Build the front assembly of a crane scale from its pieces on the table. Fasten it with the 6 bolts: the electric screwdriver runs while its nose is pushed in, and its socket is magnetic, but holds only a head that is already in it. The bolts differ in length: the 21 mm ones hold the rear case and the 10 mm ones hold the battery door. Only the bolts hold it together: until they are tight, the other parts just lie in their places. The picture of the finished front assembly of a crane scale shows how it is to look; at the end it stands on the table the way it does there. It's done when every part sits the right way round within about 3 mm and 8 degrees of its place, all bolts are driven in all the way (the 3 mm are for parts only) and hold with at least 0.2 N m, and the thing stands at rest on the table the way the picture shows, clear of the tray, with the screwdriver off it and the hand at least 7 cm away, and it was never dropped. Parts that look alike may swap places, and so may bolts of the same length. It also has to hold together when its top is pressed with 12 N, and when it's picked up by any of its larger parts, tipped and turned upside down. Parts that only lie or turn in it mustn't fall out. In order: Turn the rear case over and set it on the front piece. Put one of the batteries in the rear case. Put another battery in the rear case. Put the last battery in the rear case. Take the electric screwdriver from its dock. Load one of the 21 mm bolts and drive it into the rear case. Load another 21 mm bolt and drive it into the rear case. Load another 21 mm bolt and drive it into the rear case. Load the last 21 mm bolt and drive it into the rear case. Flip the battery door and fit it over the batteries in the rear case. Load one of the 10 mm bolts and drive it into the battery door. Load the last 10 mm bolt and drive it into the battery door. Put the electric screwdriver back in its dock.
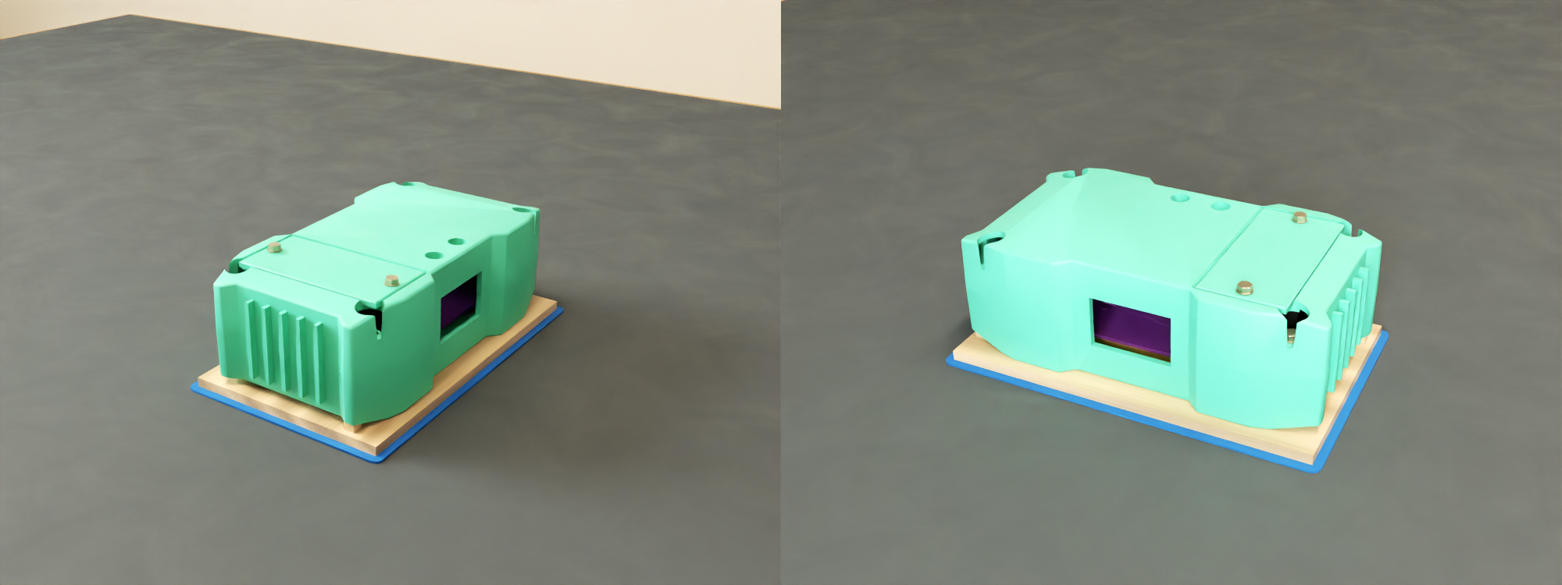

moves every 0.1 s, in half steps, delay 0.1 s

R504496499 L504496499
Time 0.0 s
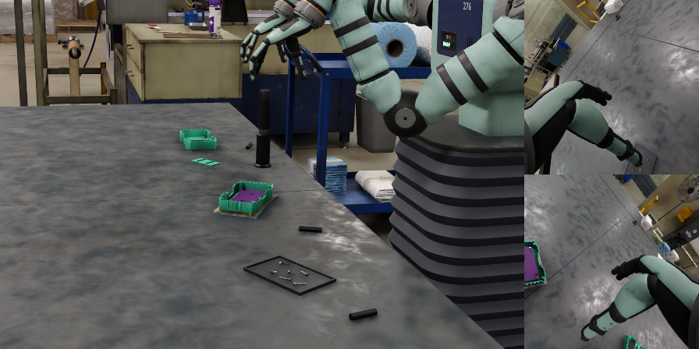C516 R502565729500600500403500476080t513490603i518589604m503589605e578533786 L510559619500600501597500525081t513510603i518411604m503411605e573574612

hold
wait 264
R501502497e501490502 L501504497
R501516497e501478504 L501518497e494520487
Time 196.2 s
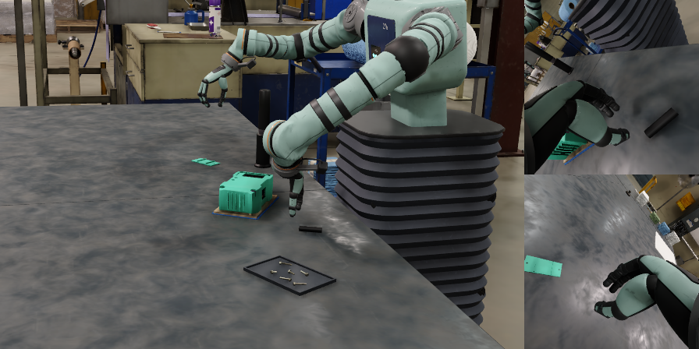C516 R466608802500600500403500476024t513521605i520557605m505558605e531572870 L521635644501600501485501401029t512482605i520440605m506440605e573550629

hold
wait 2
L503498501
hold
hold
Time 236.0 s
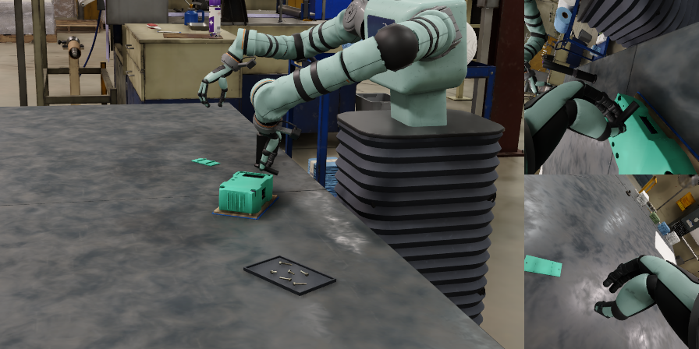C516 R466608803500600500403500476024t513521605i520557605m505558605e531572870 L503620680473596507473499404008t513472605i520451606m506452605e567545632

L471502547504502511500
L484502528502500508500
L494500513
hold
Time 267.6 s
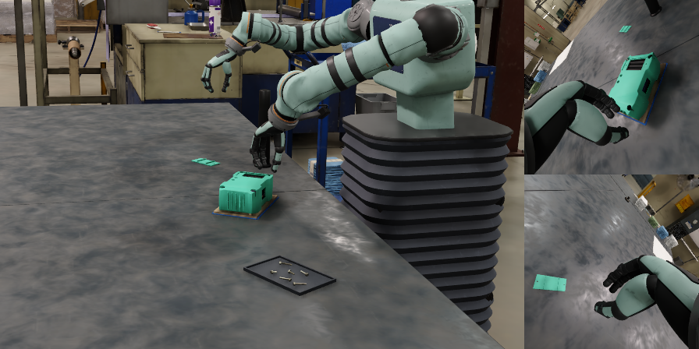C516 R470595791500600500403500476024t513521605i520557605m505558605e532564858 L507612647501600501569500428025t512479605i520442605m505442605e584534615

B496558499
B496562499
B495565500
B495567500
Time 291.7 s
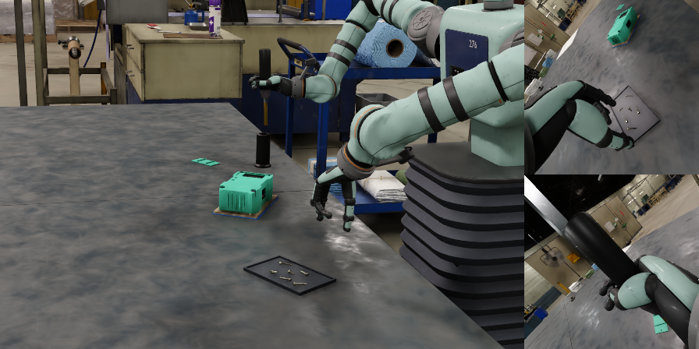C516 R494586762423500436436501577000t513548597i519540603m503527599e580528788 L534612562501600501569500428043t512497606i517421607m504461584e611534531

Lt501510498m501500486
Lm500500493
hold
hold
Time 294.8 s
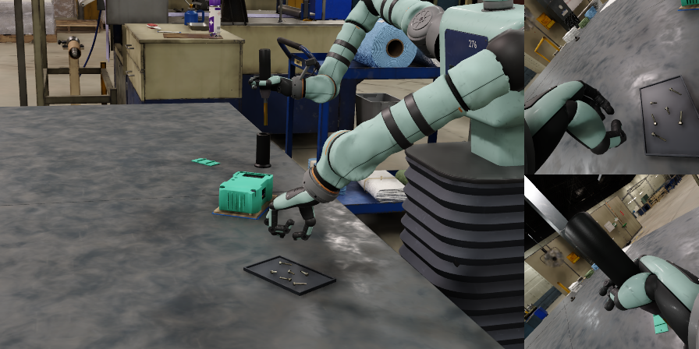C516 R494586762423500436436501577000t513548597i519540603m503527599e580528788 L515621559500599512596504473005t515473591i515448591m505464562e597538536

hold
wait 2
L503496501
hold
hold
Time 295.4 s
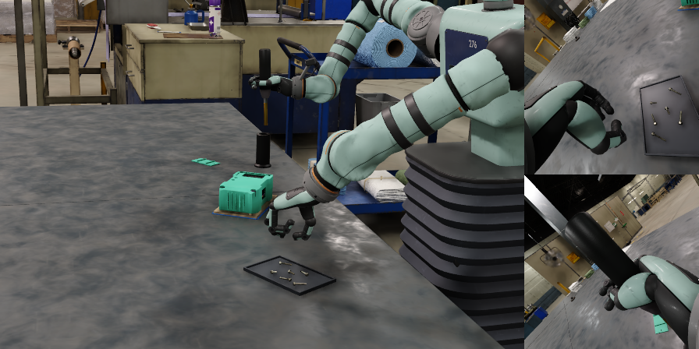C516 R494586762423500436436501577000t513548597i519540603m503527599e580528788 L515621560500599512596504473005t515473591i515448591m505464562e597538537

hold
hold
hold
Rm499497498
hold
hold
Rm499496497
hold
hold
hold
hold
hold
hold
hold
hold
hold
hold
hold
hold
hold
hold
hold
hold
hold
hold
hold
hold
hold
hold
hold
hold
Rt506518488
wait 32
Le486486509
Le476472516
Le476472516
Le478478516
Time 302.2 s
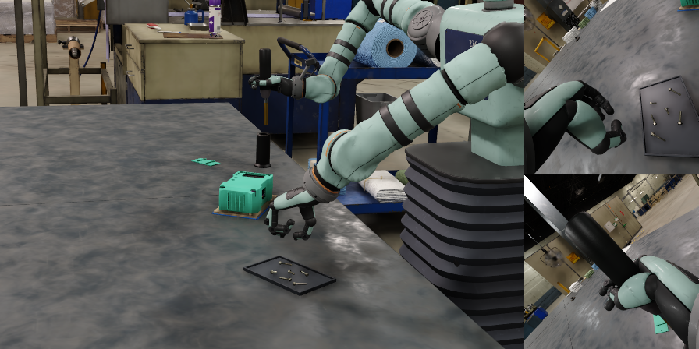C516 R494586762423500436436501577000t513548597i519540603m503527599e580528788 L515621560500599512596504473005t515473591i515448591m505464562e595534538

Le480482515
Le482484514
Le483488514
Le483488514
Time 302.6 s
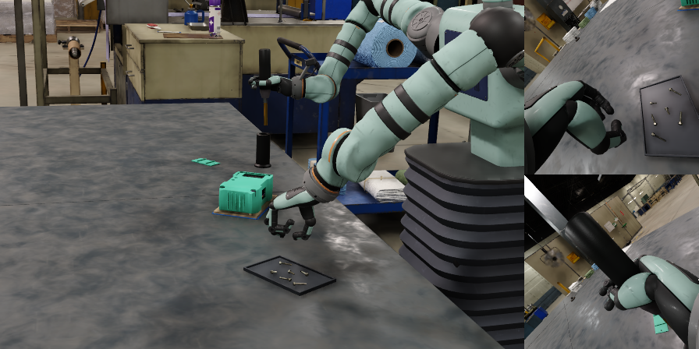C516 R494586762423500436436501577000t513548597i519540603m503527599e580529788 L515621560500599512596504473005t515473591i515448591m505464562e591530541

Le483488514
Le482490516
Le482488516
Le480488517
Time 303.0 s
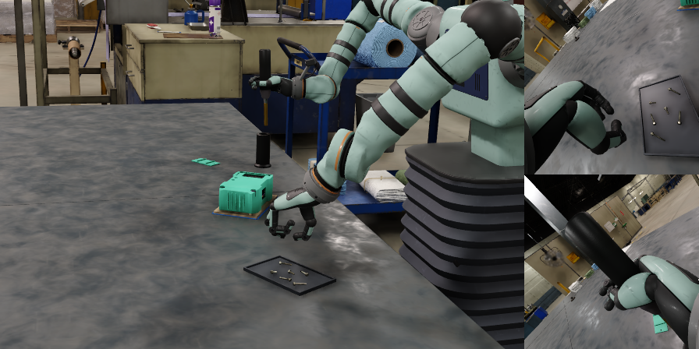C516 R494586762423500436436501577000t513548597i519540603m503527599e580528788 L515621560500599512596504473005t515473591i515448591m505464562e588526544

L504502499500498500500e480490517
L502496499500488500500
L507504502502476499500
L512512504503460501500
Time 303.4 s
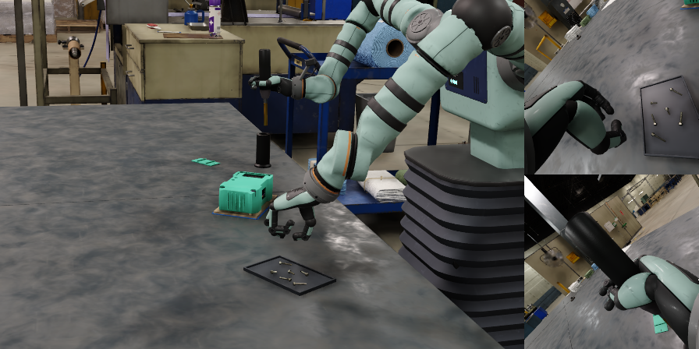C516 R494586762423500436436501577000t513548597i519540603m503527599e581529788 L515622560499599512597503477005t515473591i515448591m505464562e586524546

L516518505504444499500
L517520501504434499500
L513520502503430501500
L511518503501428504500e504550499
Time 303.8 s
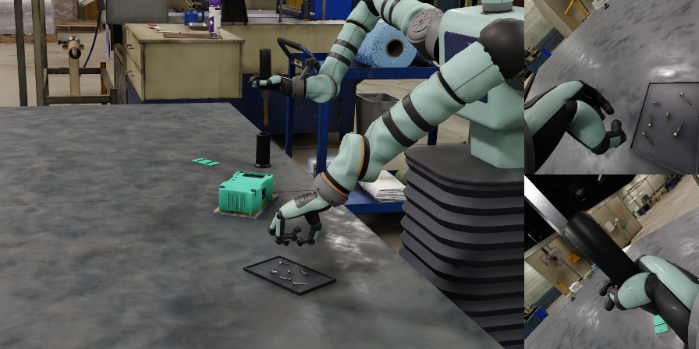C516 R495585762423500436436501577000t513548597i519540603m503527599e581529788 L518626561496599513599502516005t515473591i515448591m505464562e595536537

L513518506502430506500
L515520508502430506500
L517524507503428503500e465538522
L513520508501428504500
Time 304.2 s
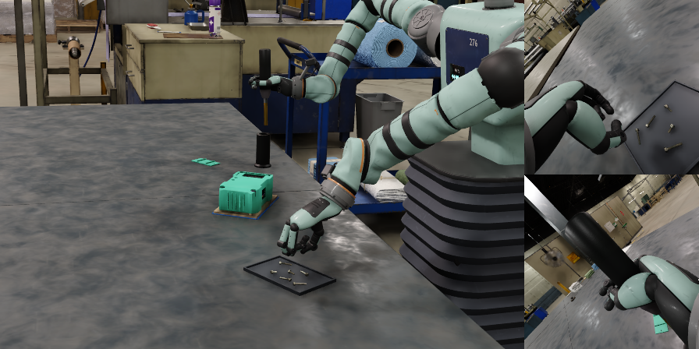C516 R494586762423500436436501577000t513548597i519540603m503527599e580528788 L520630562487599511576503565005t515473591i515448591m505464562e595546538

Ri495482489 L513522508501430502500
L512518504501442502500
Rm499496496 L510512505499456503500e476532525
Ri495483490 L507510508499462503500e494556519
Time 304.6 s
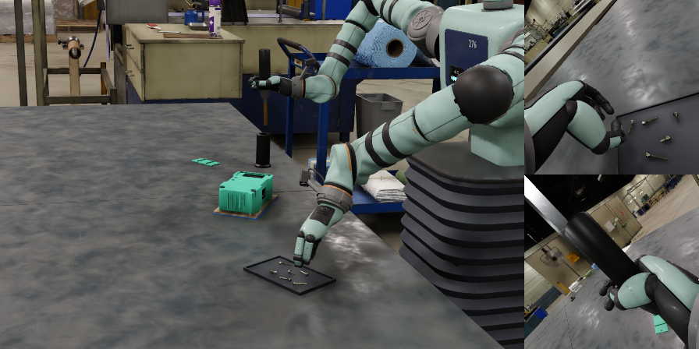C516 R494586762423500436436501577000t513548597i519540603m503527599e580528788 L522635563481598504535503594005t515473591i515448591m505464562e587553544

Rm499496497 L503510510499464503500e529618518
Rm499497498 L504510507499464503500e558670536
L510510499499462503500e562676566
Rt505518488 L513512496499460504500e546650590
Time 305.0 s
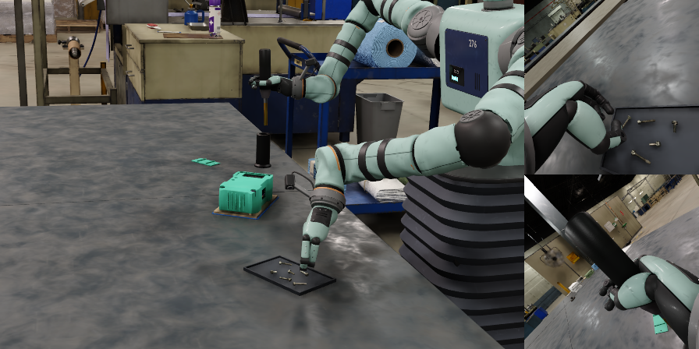C516 R494586762423500436436501577000t513548597i519540603m503527598e580528788 L522637566480598499508503600005t515473591i515448591m505464562e593576549

Rm499496497 L512512498497464503500e527608594
L509510501497470503500e512570587
L508506504497480503500
L505502503
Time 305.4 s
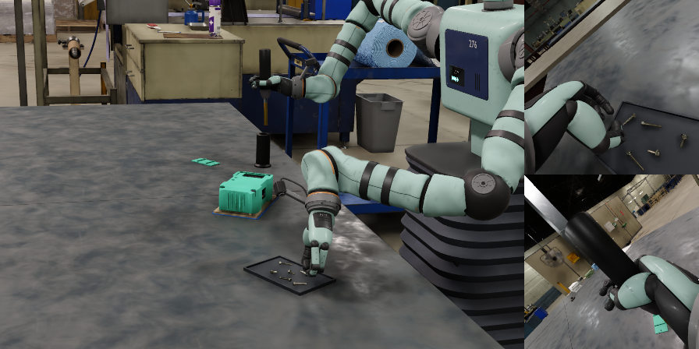C516 R494586762423500436436501577000t513548597i519540603m503527598e580528788 L525640565480598494481502598005t515473591i515448591m505464562e600601567

L502500499498500501500
hold
L500496500
hold
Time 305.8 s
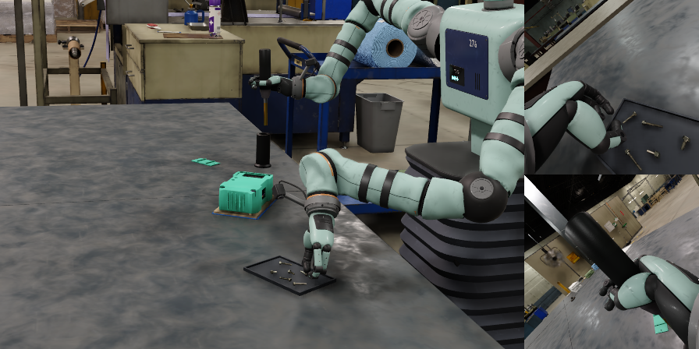C516 R494586762423500436436501577000t513548597i519540603m503527598e580528788 L525640565480598492477503597005t515473591i515448591m505464562e600602570

hold
hold
Rm499497498
hold
hold
Rm499496497
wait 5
L494500496e492502509
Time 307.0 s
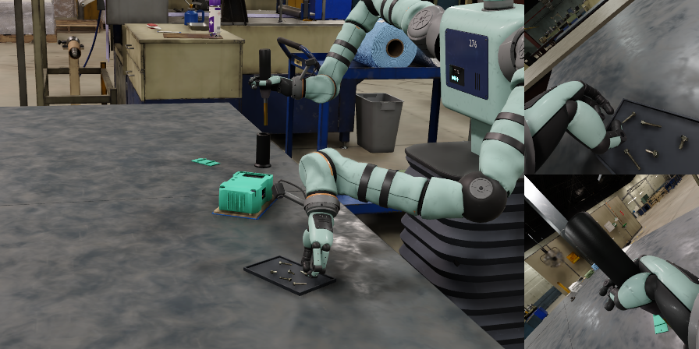C516 R494586762423500436436501577000t513548597i519540603m503527599e580528788 L525640565479598492478503597005t515473591i515448591m505464562e600602570

L480506492e482498516
L479512494
L485518499e487496511
L493518498
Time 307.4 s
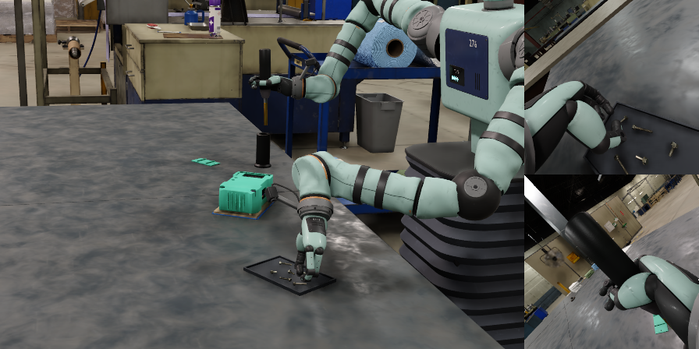C516 R494586762423500436436501577000t513548597i519540603m503527599e580528788 L521642564480598492478504597005t515473591i515448591m505464562e597602572

L499512498e499504509
hold
L504500499
Lt499501500
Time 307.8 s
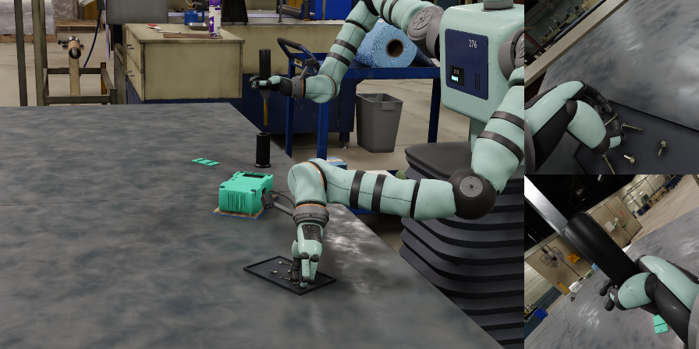C516 R494586762423500436436501577000t513548597i519540603m503527599e580528788 L520645564480598492478504597005t515473590i515448591m505464562e596602574

hold
hold
Lt499501501
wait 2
Lt499498501i500502500
Lt500499500
Lt500496499i501504499m500500499
Lt500494497i501506497m500500497
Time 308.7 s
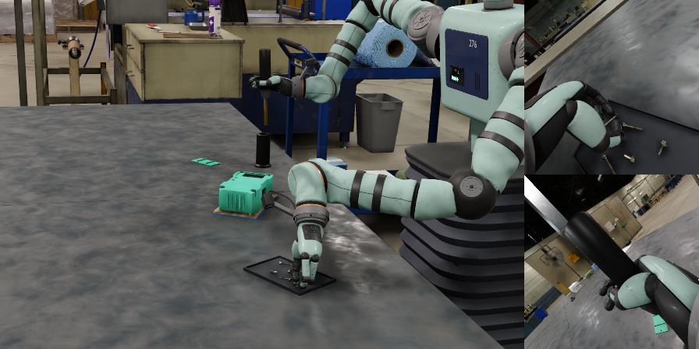C516 R494586762423500436436501577000t513548597i519540603m503527599e580528788 L520645564479598492478503597003t515472590i515449591m505464562e596602574

Lt500494497
Lt500495498i500504498m500500497
Lt499502503i499498503m500499503
Lt500503502i500498502
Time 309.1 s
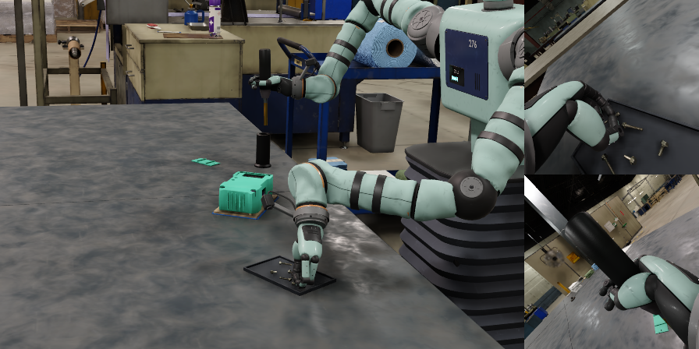C516 R494586762423500436436501577000t513548597i519540603m503527599e580528788 L520645564479598492478503597000t515466588i516454589m505464558e596602574

Lt500499500i500502500m500500501
Lt500501502i500500501m500500501
Lt500499502i500501501m500500501
Lt500497502i500504501
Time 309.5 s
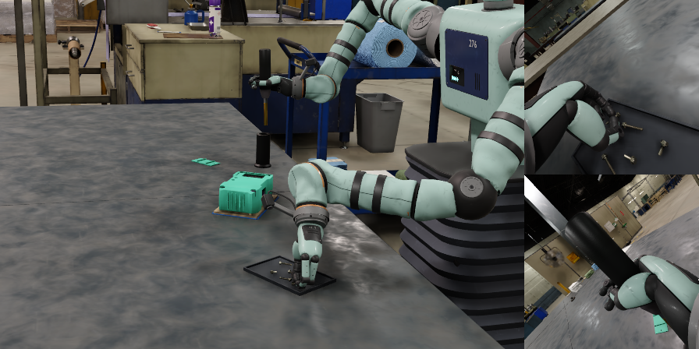C516 R494586762423500436436501577000t513548597i519540603m503527599e580528788 L520645564479598492478504597000t515467590i516453591m505464561e596602574

Rm499497498 Lt500496501
Lt500501500i500501500
Lt500498498i500502498
Li501503497m500500498
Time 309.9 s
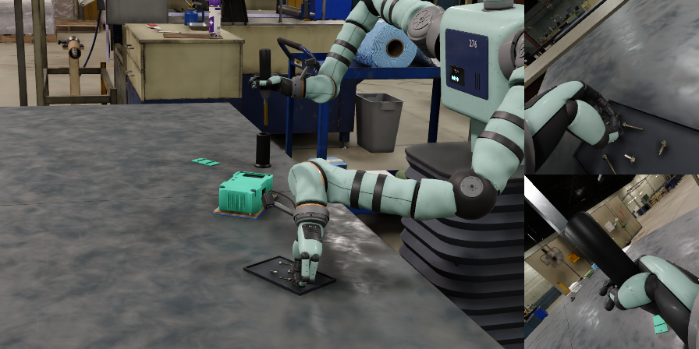C516 R494586762423500436436501577000t513548597i519540603m503527599e580528788 L520645564479598492478504597000t515466591i516455592m505464562e596602574

Lt501496498i501504498m500500497
hold
Rm499496497 Lt500497499m500500497
L504492499
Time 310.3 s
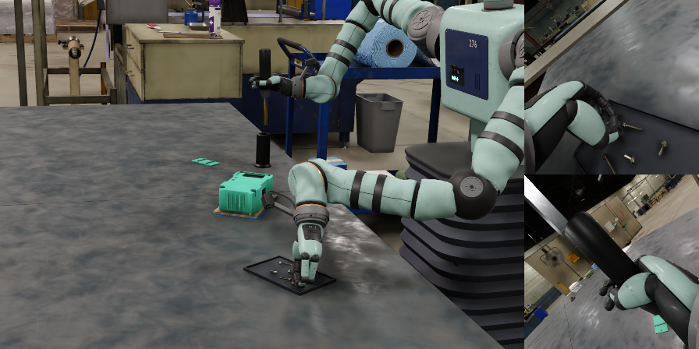C516 R494586762423500436436501577000t513548597i519540603m503527599e580528788 L520645564479598492478504597000t515466590i516456591m505464559e596602574

L504482499e501506510
L501478497t500496498m500500499
L501480497t501495498m500500499e500506513
L504486499t501494497i501505497m500499498
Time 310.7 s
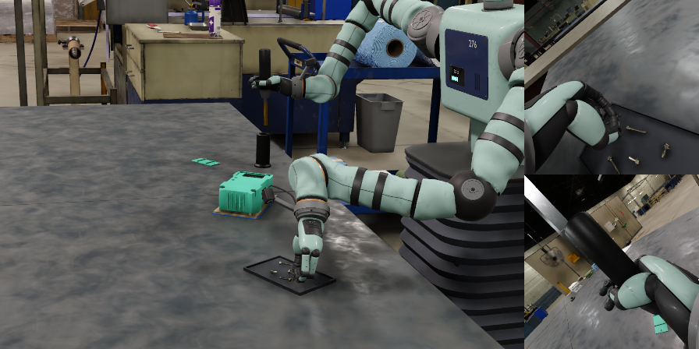C516 R494586762423500436436501577000t513548597i519540603m503527599e580528788 L520642564479598492478503597000t515466590i516456592m505463557e597603575

hold
Lt501493496i501506496m500500498
L501498497m500500498
hold
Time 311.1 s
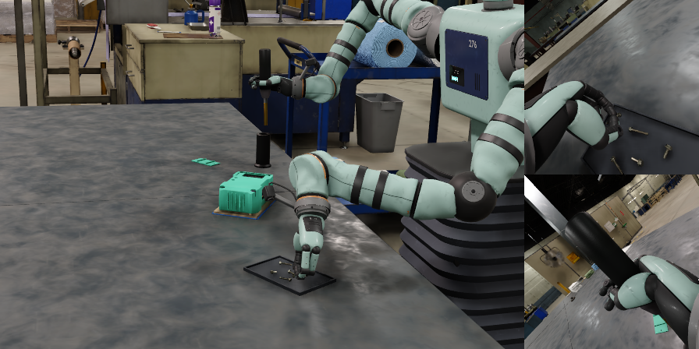C516 R494586762423500436436501577000t513548597i519540603m503527599e580528788 L520641564479598492478503597000t515466590i517456592m505463555e597604576

Lm500499498
hold
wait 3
R501496491499500498500t504513492i495485491m500499499 L506494504500504500500
R502498474496500495500t503507497i496488494m500502502 L514484517501516502500e520512504
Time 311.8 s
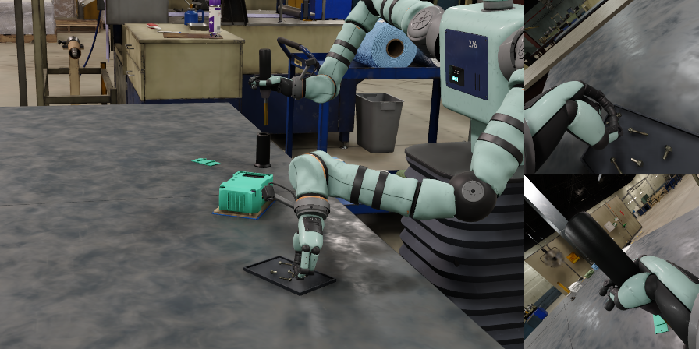C516 R494586762423500436436501577000t513548597i519540603m503527599e580528788 L520641564479598492478504597000t515466590i517456592m505462553e597604576

R503500453491498492500t503503500i497490496m501504503 L523476532501530502500e539524508
R504506429486496490500t502501501i497492497 L531472549499544503500e551528502
R502514411481496487500t502500501m501504502 L536474558499552504500
R501516399479496486500t503499501i498491496m501505503 L537482562501556504500t502493496
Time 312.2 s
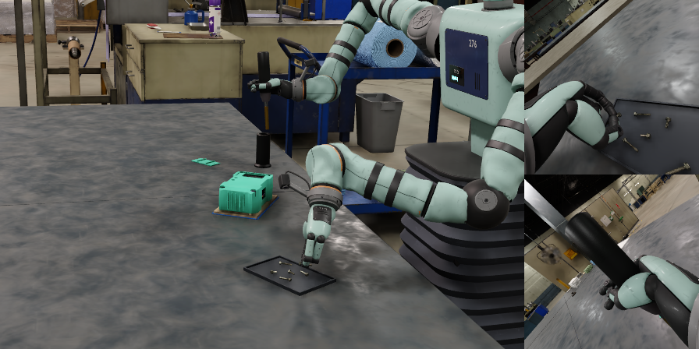C516 R494587752424500435436510576000t513547598i519542604m504529600e578530787 L524637571477597496499504600000t515466590i517456592m505462553e605609577

R501516394478494484500t503498502i498492497e455532483 L537494562501558504500e548492446
R502518392480494483500t503497502i499493497 L538504563503560503500
R502520392480494483500m501505503 L535514562503558503500
R503520394478494484500t502496502i498494497 L534526558503554501500
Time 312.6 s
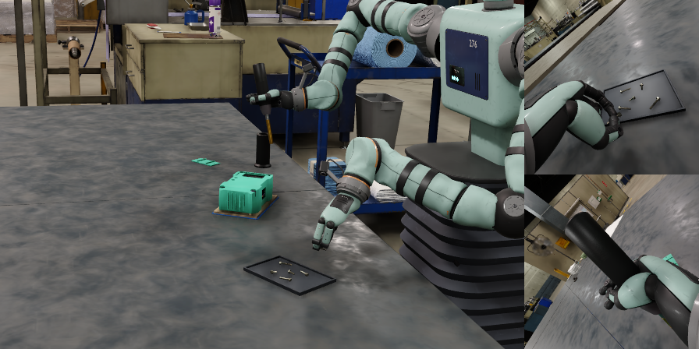C516 R494592729426497433435530570000t513546599i520542604m504529600e569538784 L532635586474596507541504591000t515466590i517456592m505462553e616608567

R504520396478496484500i498495498 L529532549504546501500e517474455
R504522398480496485500 L521534533504532501500
R504524396480494485500t502496503 L514528517503518501500
R502524396480494483500e448552443 L506512506503508501500
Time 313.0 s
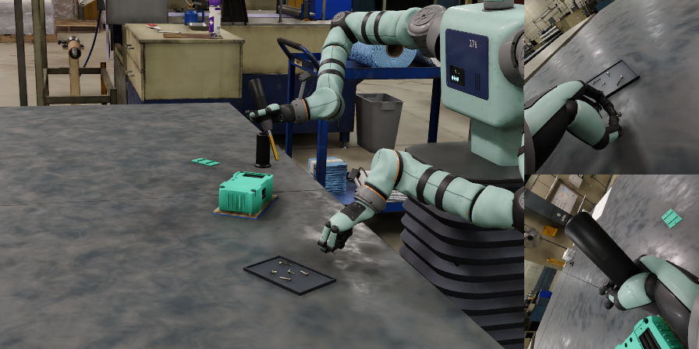C516 R494598706428493431437548561000t513545599i520541604m504530601e557549776 L538642597477596516569504572000t515466590i517456592m505462553e621604558

R504522396480494483500
R506524397480494485500t502496502 L502498499
R507524399480496485500i498495498
R504526398480496485500
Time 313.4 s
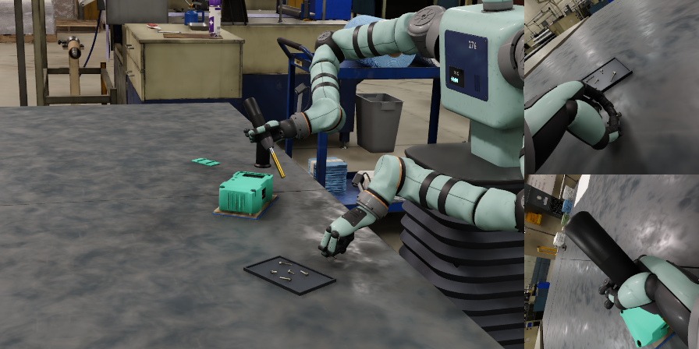C516 R495604683430490430441564550000t513545599i520542604m504530601e547562764 L538644598477596518571504570000t515466590i517456592m505462553e622604557

R504526396480496485500e471546419
R504528398480496485500
R506530397480494485500 L502500499
R506532397480494485500 L502506499
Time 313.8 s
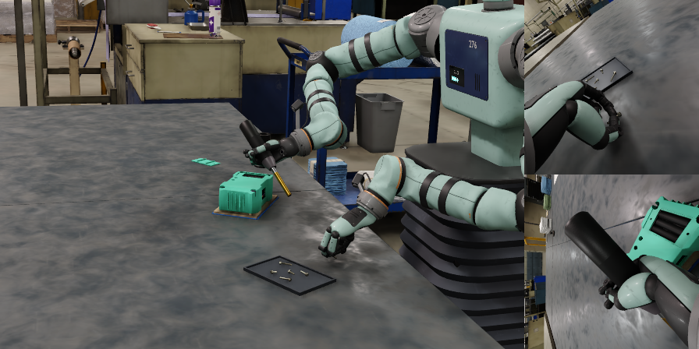C516 R495610660430486430448577537000t513545599i520542604m504530601e542573746 L538644598477596518571504570000t515466590i517456592m505462553e622604557

R507532399482496485500t503496503 L502508499t501496498i500504498
R507534401482496485500 L503506501t500499500i500501500
R511534404483496487500 L503506501t500501500i500499500
R514536413486496488500 L501508502t500502500i500498500
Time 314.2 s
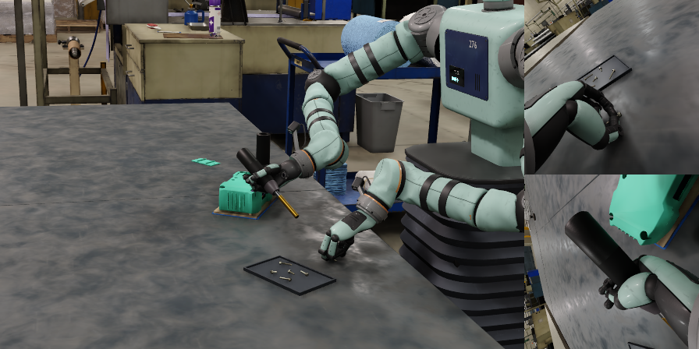C516 R496619636431483430456587522000t513545599i520542604m504530601e541582728 L538646597477596518571504570000t515466590i517456592m505462553e622604557

R518538427487496487500 L501508502t500503500i500497500
R524536446490498489500 Lt500504501
R528532463492500490500 Lt499501501i499501500m500502510
R527526474493500492500t503497502 Lt499499501i499503500m500502508
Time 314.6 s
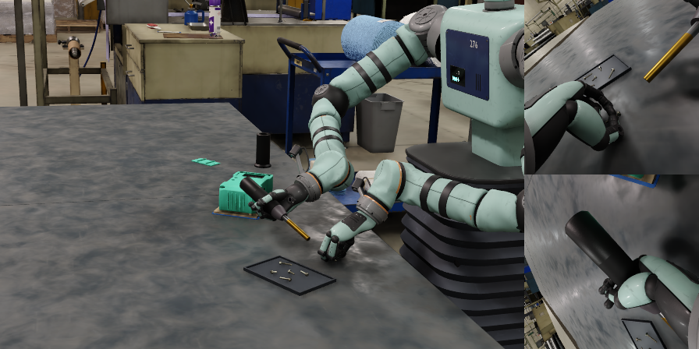C516 R500627620431481430463592511000t513545599i520542604m504530601e545589712 L538646598477596518571504570000t516466588i517454590m505462553e622604558

R522518482496498495500 Lm500500504
R510506492m501503502 Lt500498501m500499499
R502500499 Lm500500498
Lm500500498
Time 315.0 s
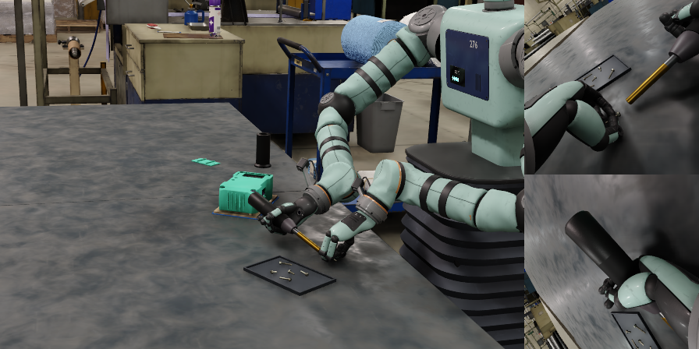C516 R505632615431481431466594508000t514545599i520542604m504530601e548592708 L538646598477596518571504570000t515466588i516455590m505463559e622604558

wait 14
Rm501502501
hold
hold
Rm501503502
hold
hold
hold
hold
hold
Rt503498501
hold
hold
hold
hold
hold
hold
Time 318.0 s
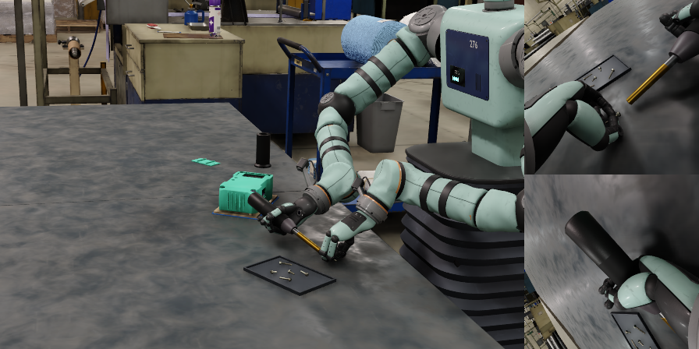C516 R505632615431481430466594508000t514545599i520542604m504530601e548592708 L538646598477596518571504570000t515466589i516455591m505463557e622604558

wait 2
R504502494499498498500
R509508489499496496500
R511508490
R508506493
R505502496
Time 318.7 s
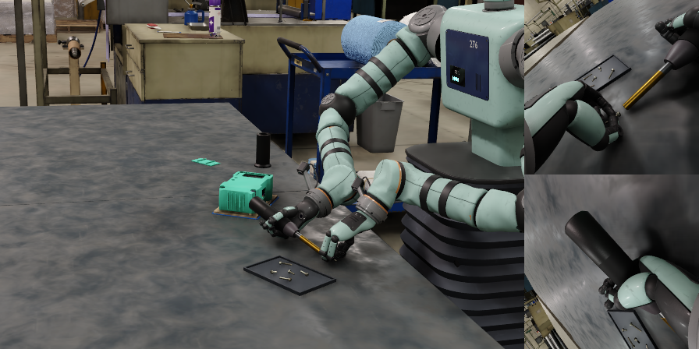C516 R506634613432481429467594507000t514545599i520542604m504530601e548593707 L538646598477596518571504570000t515466589i516455591m505463557e622604558

hold
hold
hold
hold
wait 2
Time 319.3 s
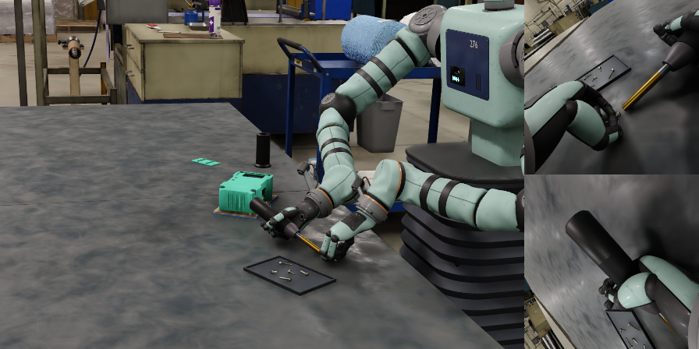C516 R506634613432483429468594508000t514545599i520542604m504530601e548592707 L538646598477596518571504570000t515466588i516455591m505463557e622604558

Lt499499500
hold
L502506499
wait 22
Rt504498501
hold
hold
hold
hold
hold
hold
hold
hold
R508502498
R511502494
R513502494
R511502494
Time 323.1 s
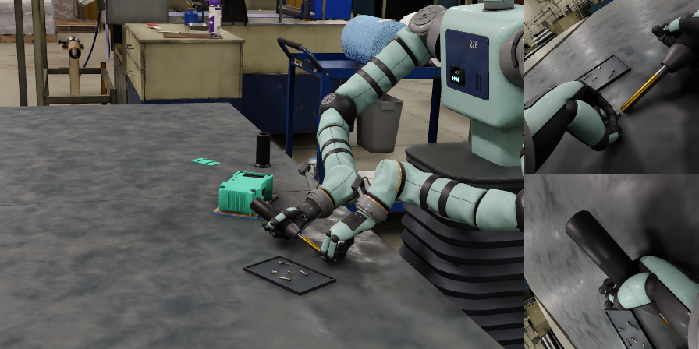C516 R507634613432483428467594508000t514545599i520542604m504530600e548592706 L538646598477596518571504570000t515466588i516455591m505463557e622604558

R511502494
R509502495
R509502495
R508502493
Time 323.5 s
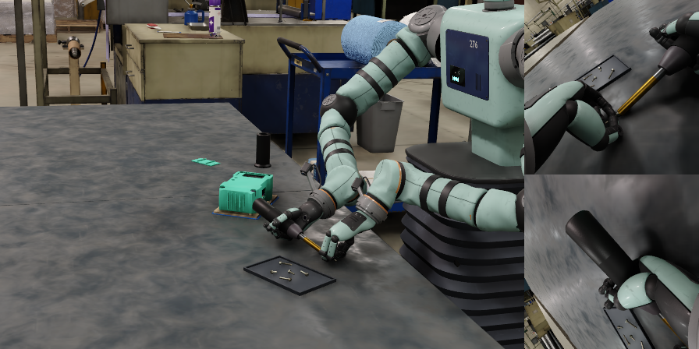C516 R508634612432483428467594508000t514545599i520542604m504530600e549593706 L538646598477596518571504570000t515466588i516455591m505463557e622604558

R510502492
R510502492
R510502492
R512502492e507502489
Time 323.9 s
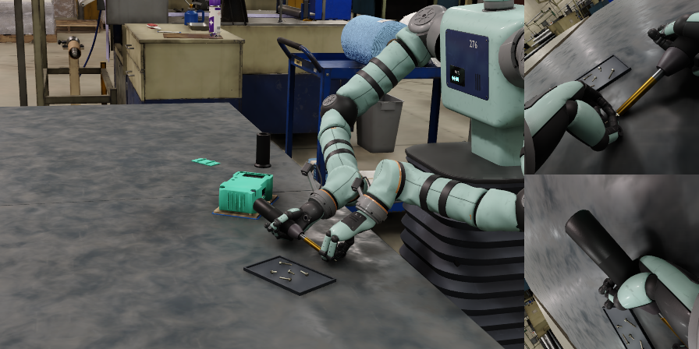C516 R508634611433483428467594508000t514545599i520542604m504530600e549593705 L538646598477596518571504570000t515466588i516455591m505463557e622604558

R513502489
hold
R512502492
R512502492
